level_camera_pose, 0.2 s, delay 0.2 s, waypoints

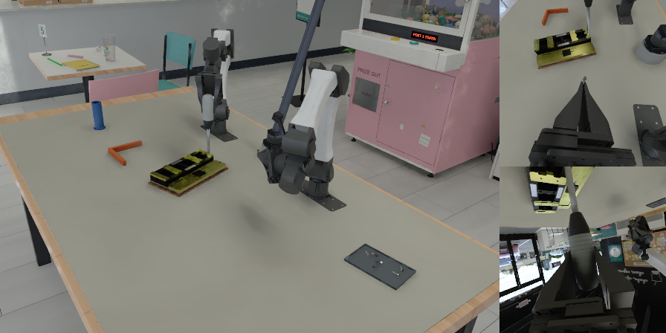R -125 522 1439, -5 49 -87, 100 0 -6, 37. L 49 569 1197, -58 51 64, 81 25 54, 2. Camera 723, 1 45 89, 100 -3 0
R469631610495549413600500494037 L512642549442551564581525554002

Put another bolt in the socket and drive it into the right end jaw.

R469630610494550414600500494027 L512642549442551563580525554000
